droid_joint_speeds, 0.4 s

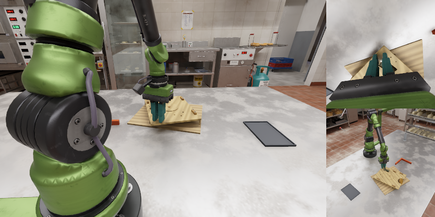R joints 27 18 6 125 -14 42 -2, 309 -118 51, 0 0 -100, 46 89 0, 15. Camera -174 -122 314, 90 -2 -43, -3 -100 -1

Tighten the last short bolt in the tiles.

[0.14, 0.01, 0.13, -0.01, -0.07, 0.01, -0.65, 0.84]
